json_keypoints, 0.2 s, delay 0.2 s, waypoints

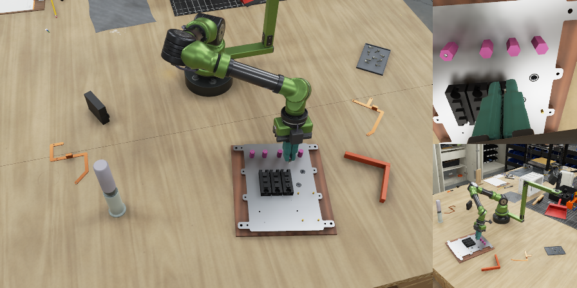R 427 132 76, 20 -2 -98, 10 100 0, 7. Camera 1047 -240 1033, -59 15 -79, 24 97 0
{"arm": {"points": [402.4, 134.7, 193.4, 425.2, 118.9, 75.9, 427.9, 145.3, 75.9]}}

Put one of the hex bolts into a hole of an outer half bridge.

{"arm": {"points": [413.6, 123.1, 172.7, 437.3, 107.7, 55.6, 441.3, 127.3, 55.6]}}
